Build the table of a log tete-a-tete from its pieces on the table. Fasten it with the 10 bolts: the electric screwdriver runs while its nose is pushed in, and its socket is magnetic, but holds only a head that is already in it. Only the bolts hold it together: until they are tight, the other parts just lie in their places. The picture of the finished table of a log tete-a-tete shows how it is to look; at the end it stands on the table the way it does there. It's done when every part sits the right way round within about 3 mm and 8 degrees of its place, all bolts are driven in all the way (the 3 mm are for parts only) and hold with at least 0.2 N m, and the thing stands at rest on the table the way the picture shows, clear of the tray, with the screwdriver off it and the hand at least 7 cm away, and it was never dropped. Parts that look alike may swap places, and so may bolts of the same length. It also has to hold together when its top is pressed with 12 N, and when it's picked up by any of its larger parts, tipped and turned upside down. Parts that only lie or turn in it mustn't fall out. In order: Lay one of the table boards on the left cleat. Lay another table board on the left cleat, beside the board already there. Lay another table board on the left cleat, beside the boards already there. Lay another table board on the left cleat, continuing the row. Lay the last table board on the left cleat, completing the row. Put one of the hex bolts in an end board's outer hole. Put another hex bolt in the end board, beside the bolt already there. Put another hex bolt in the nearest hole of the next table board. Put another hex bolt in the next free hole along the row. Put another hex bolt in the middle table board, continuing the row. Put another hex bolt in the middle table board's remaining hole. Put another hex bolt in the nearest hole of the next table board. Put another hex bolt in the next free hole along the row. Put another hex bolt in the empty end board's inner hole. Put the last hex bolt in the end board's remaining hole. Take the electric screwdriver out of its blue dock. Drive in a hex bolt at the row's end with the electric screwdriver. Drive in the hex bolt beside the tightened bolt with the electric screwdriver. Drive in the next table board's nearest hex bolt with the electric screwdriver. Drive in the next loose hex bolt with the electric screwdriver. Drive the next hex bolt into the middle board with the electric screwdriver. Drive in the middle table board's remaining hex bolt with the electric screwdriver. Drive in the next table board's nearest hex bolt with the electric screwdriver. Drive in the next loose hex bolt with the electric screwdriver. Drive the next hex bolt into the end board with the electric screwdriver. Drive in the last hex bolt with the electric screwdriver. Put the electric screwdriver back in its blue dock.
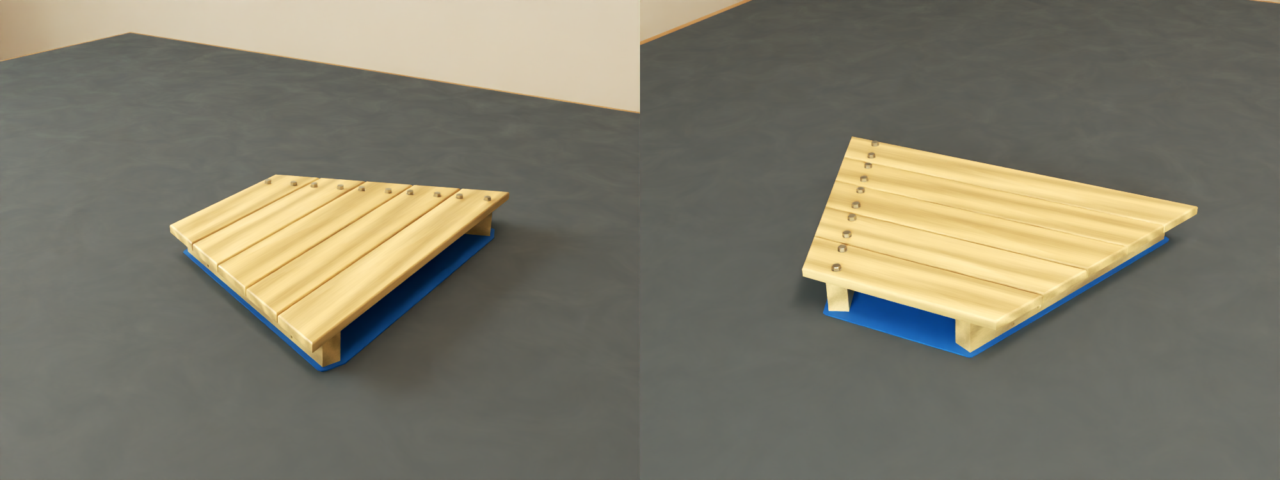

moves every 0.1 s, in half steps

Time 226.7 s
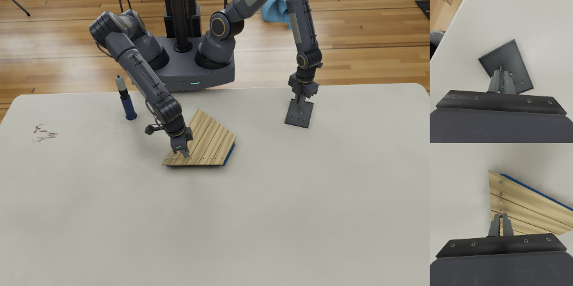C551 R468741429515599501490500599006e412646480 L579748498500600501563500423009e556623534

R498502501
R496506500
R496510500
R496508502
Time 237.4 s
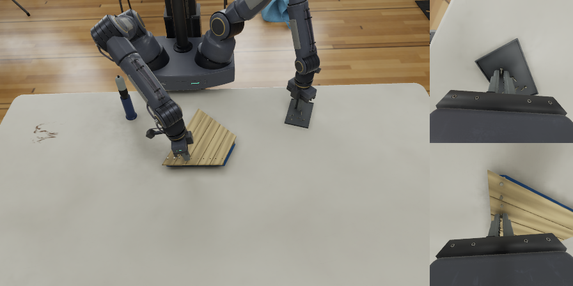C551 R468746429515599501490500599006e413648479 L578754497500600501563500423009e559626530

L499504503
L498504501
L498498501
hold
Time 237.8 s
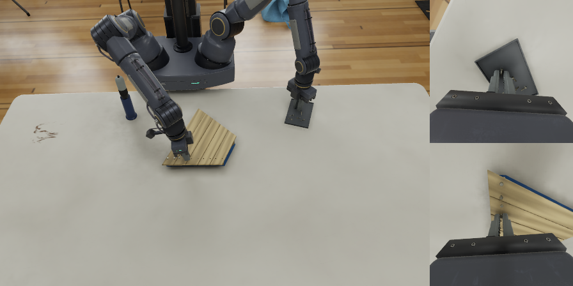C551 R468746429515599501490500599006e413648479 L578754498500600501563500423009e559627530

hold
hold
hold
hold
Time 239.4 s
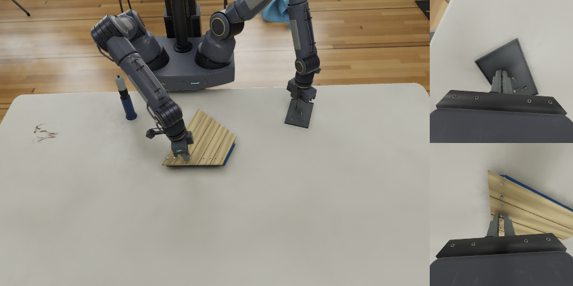C551 R468746429515599501490500599010e413648479 L578754497500600501563500423002e559627530

R499494503 L499486503
R496486502 L496474502
R498476501 L496460500500498500500
R502464504500500500504 L488452495500490504500
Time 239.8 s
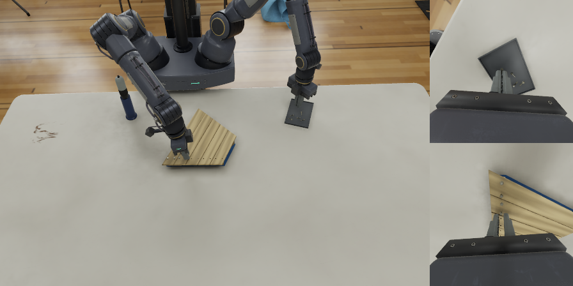C551 R468742429515599501489500599010e413647479 L578748497500600501564501424002e556624533

R510450506 L474452484499478512500
R521444514 L456462471499466521500
R535444525 L438478457501452529500
R546450533 L426490450505440536500
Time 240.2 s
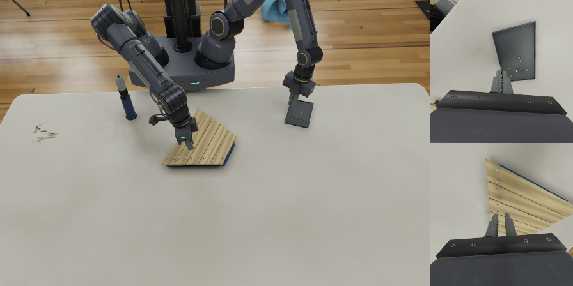C551 R474731432515599501490500599014e414641483 L567742490483599499583514446002e554621534

R548462534 L420490448510436538500
R542472530 L418488449514436540500
R530480523 L418488447518436540500
R513488513 L420490448522440540500
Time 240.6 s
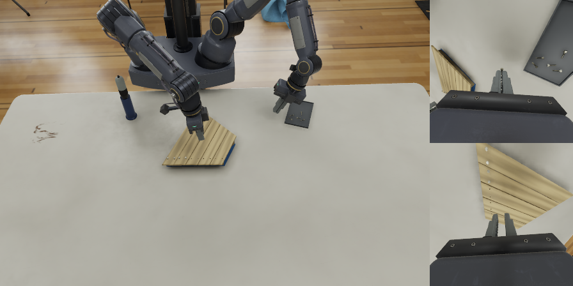C551 R482726437515599501490500599014e419638486 L550740479457590497590543492002e556625528

R504496507 L419492447527442540500
L418492445531442543500
L422490447534444541500
R499498503 L422488447537448542500
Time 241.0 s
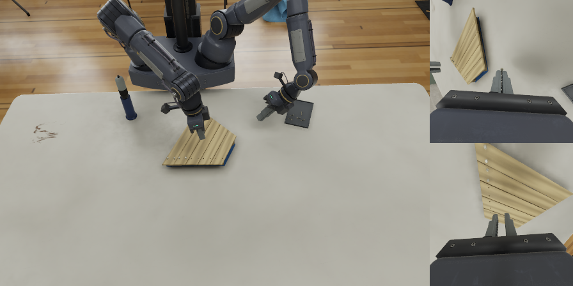C551 R483726438515599501490500599014e419638486 L533738468434574494566563541002e558631519

L420488448542452544500
L422490447545456545500
L421490446549458545500
L420488444551462544500
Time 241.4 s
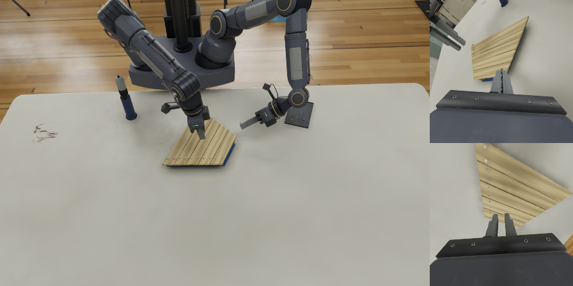C551 R483725438515599501490500599014e420638486 L518736458417555493533558574002e559641509

L423486445553466543500
L427484447553470543500
L427484447556474544500
L424486451552480541500
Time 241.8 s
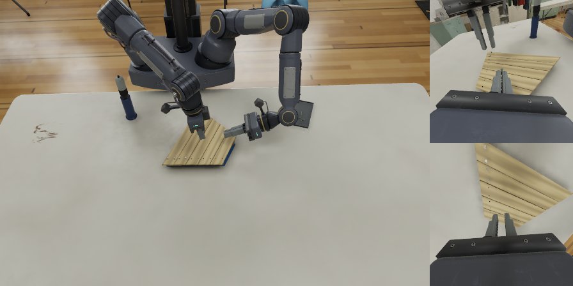C551 R483725438515599501490500599014e420638486 L499733445404528491497522598002e557652498

L426492459544486534500
L429498471531492522500
L437502482515496512500
L448504490507498505500
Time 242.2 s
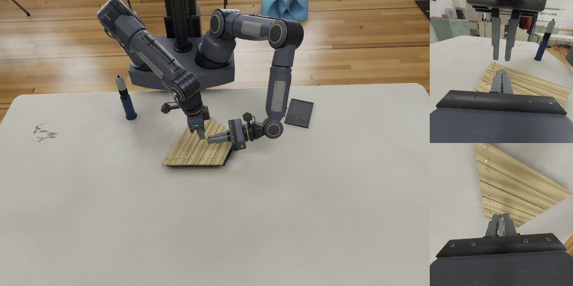C551 R483725438515599501490500599014e420638486 L485733439402515490490501599002e553660490

L464504496
L478500500500500500500
hold
hold
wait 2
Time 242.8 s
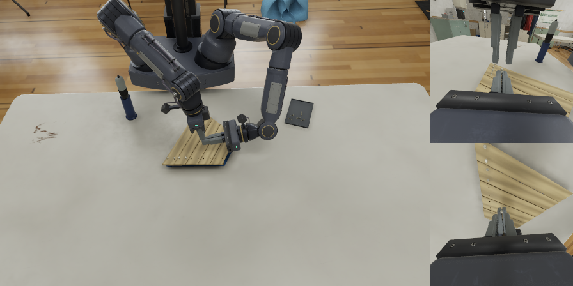C551 R483725438515599501490500599014e420638486 L481733438402515490490500599002e552661489

L498498501
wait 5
R499504503
R499512503
R500518504
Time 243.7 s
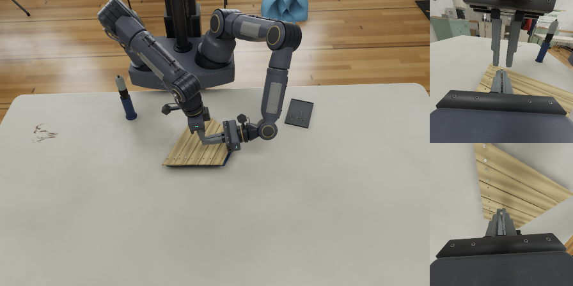C551 R483727438515599501489500599014e420638486 L481733438402515490490500599002e551661489

R500518504
R500512504
R499506503
hold
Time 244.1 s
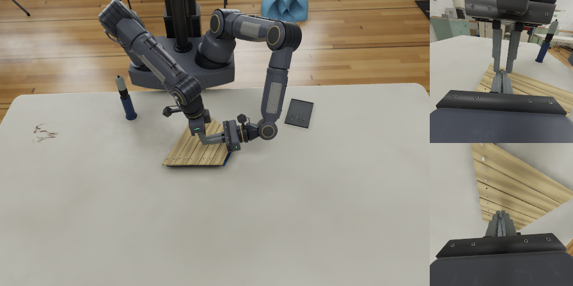C551 R483730439515599501490500599014e420639485 L481733438402515490490500599002e551661489

hold
R499498503499500498486
hold
R498498501500500500500
hold
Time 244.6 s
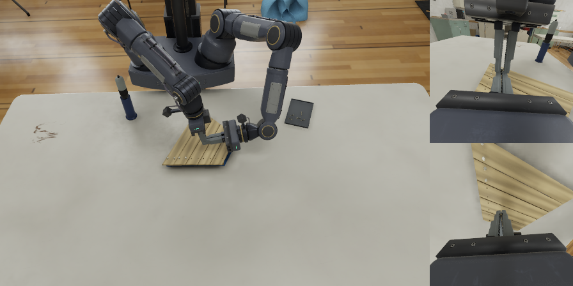C551 R483730438516599501490501599006e420639485 L481733438402515490490500599002e552661489

hold
R497498504
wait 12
L498500501500500500514
L498500501500500500508
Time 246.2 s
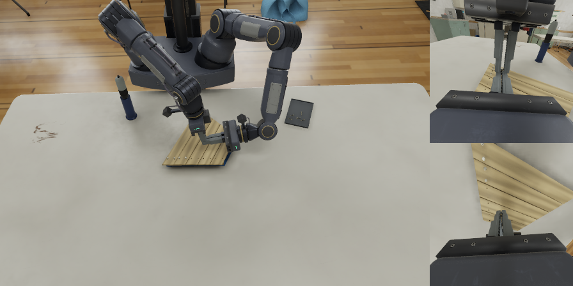C551 R483730438515599501490501599006e420639485 L481733438402515490490500600002e551661489

hold
hold
hold
hold
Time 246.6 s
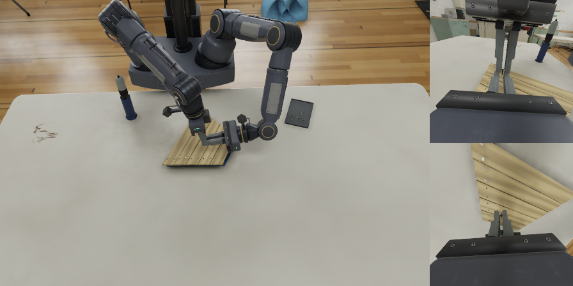C551 R483730439515599501490500599006e420639485 L481734438402515490490500600009e551661489

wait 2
L499498503
L505496502
L513496503
L528496506499500498500
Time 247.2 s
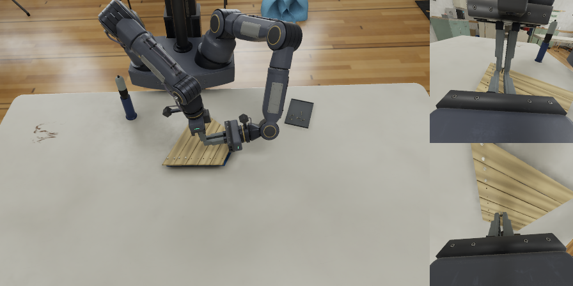C551 R483730439515599501490500599006e420639485 L483733439402515490490500600009e552661489

L543496510496500497500
R494500496 L560496517490502489500
R487504491 L570498528481504480500
R475510481 L578500539470508468500
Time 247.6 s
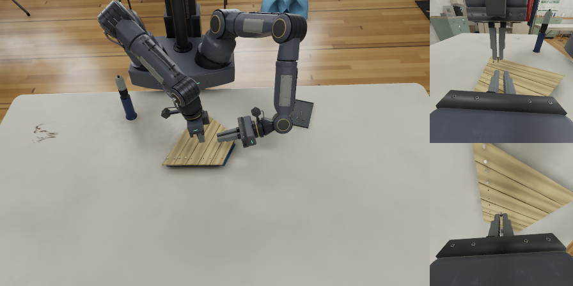C551 R482731438515599501490500599006e420640485 L495733441403522490492508599009e556657494

R468516471 L585504549461514457500
R463524467 L590506555455520451500
R464528469 L594508558456526448500
R473526478 L593508556459530449500
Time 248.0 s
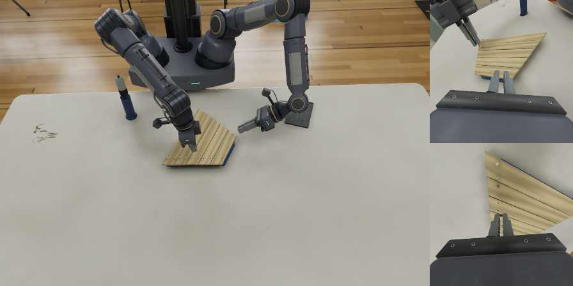C551 R474736430515599501489500599006e417644482 L518735453416553491517541589009e558643505

R482526487 L595510560460534446500
R490522494 L595510560462538447500
R495512498 L598508561467542447500
R498504501 L597506559470546450500
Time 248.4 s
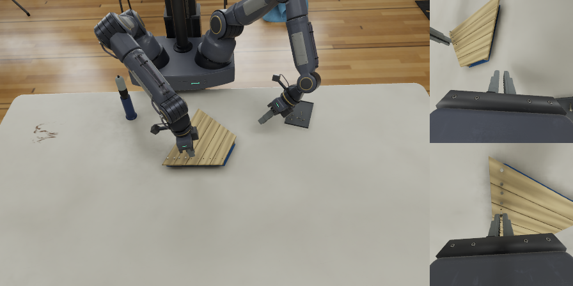C551 R473740429515599501489500599006e416647480 L539737466439579494558550565009e556632516

L598506561475548450500
L596506557480550452500
L598504556482552451500
L596502557486554451500
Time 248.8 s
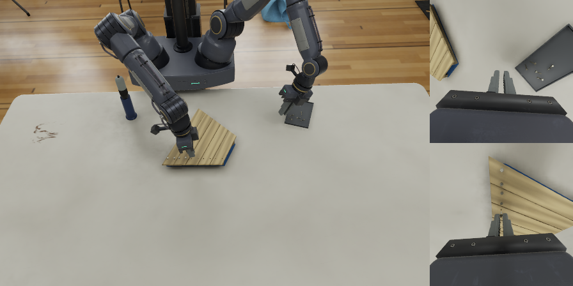C551 R473740429515599501490500599006e416647480 L561738477468595497590531529009e554625524

L596502557492554453500
L585510549497550459500
L570520541499540467500
L547530528501528475500
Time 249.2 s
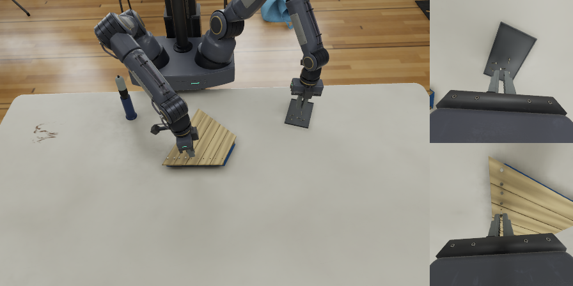C551 R473740429515599501490500599006e416647480 L577741486493600500600507498009e552622528

L526532516502516486500
L509528509501508493500
L503518505
L499510503
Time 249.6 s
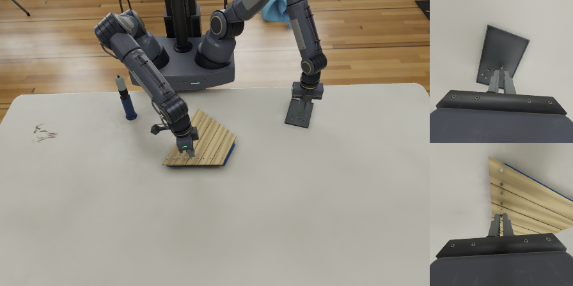C551 R473740429515599501490500599006e416647480 L581747488500600501600500490009e554625525

hold
hold
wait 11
R499500503
R499504503
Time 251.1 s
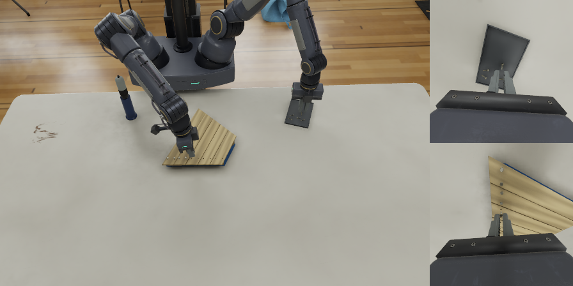C551 R473741429515599501490500599006e416647480 L581747488500600501600500490009e554625525

R499508503
R499508503
R499510503
hold
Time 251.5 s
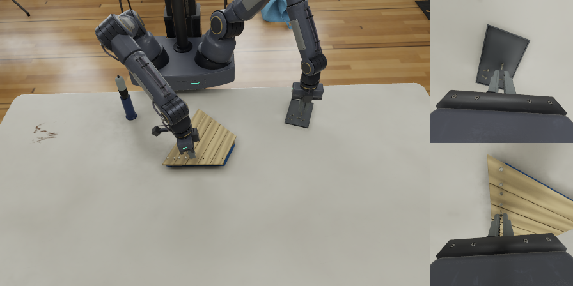C551 R473743429515599501489500599006e416648479 L581747488500600501600500490009e554625525

R498502501
R498500501
R499502503
R499502503
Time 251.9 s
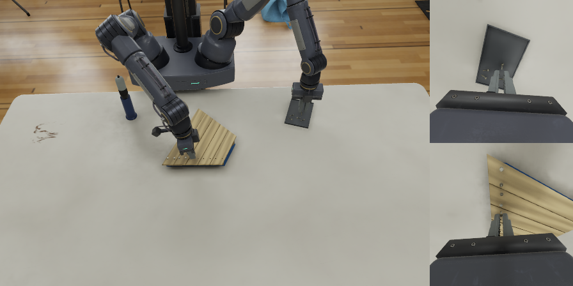C551 R473743429515599501490500599006e417648479 L581747488500600501600500490009e554625525

R499502503
R499504503
hold
R499506503
